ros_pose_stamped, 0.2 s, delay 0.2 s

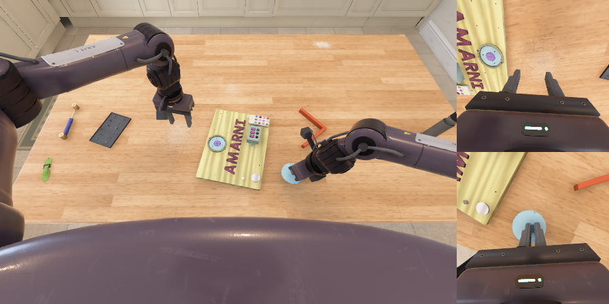R 381 -224 59, 23 12 -97, 45 -89 -1, 7. L 542 165 111, 0 0 -100, 21 98 0, 52. Base. Head 0 62. Camera 120 1 688, 47 0 -88, 0 -100 0
right_pose: {position: {x: 0.3812, y: -0.2243, z: 0.0594}, orientation: {x: -0.964, y: -0.232, z: -0.126, w: 0.034}}
right_gripper: {position: 0.0068}
left_pose: {position: {x: 0.5424, y: 0.1652, z: 0.1111}, orientation: {x: -0.105, y: -0.994, z: 0.000, w: 0.000}}
left_gripper: {position: 0.0522}
base: {forward: 0.0000, left: 0.0000, turn_left: 0.000}
head: {pan: -0.001, tilt: 1.082}

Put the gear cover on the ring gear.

right_pose: {position: {x: 0.3812, y: -0.2245, z: 0.0594}, orientation: {x: -0.964, y: -0.232, z: -0.126, w: 0.034}}
right_gripper: {position: 0.0000}
left_pose: {position: {x: 0.5424, y: 0.1653, z: 0.1111}, orientation: {x: -0.105, y: -0.994, z: -0.001, w: 0.001}}
base: {forward: 0.0011, left: 0.0741, turn_left: 0.000}
head: {pan: 0.000, tilt: 1.080}
